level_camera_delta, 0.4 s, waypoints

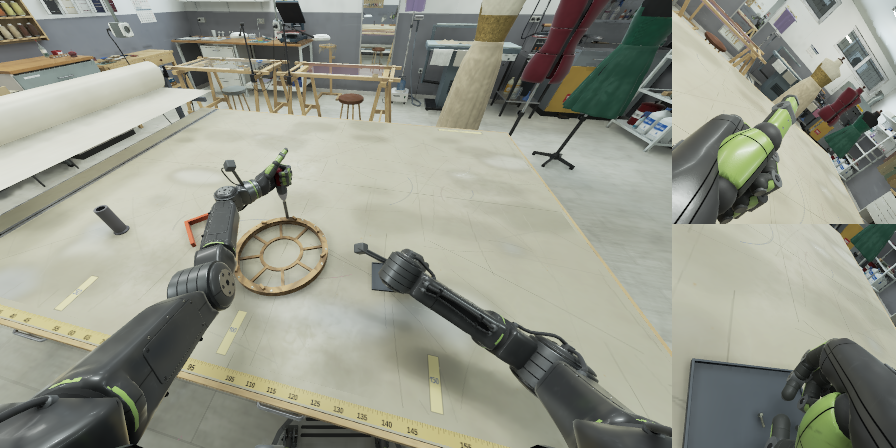R 183 560 348, 4 100 7, 60 -9 80, 6, tips 17 31 106, 18 60 108, 6 43 74, -10 40 66, -21 39 60. L -117 390 615, 100 4 9, 9 5 -100, 0, tips 65 -95 79, 23 -33 63, 5 -30 63, -11 -29 63, -28 -45 75. Base. Head 0 45. Camera 1365, 0 71 70, 100 0 0

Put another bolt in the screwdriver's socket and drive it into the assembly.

R505514490498537501495t500504497i501493496m500500495r500500495l501501496 L500502500500500500500t499499500i500497497m500496494r499497495l500500498
